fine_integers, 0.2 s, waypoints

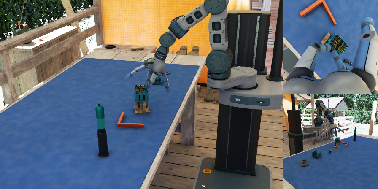R 190 -466 163, 7 -39 -92, -93 -35 8, 5, tips 0 -12 157, 111 0 148, 0 13 157, -111 0 148. Base. Camera 1767 15 823, -87 -28 -40, -30 95 -3
19033,-46599,16318,23274,-15921,4094,539,0,-1161,15742,11145,0,14768,0,1278,15734,-11139,0,14803,0,0,0

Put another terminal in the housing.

19008,-46715,16042,23271,-15925,4094,0,0,-952,15587,11121,0,14783,0,786,15506,-11118,0,14817,-8,0,0
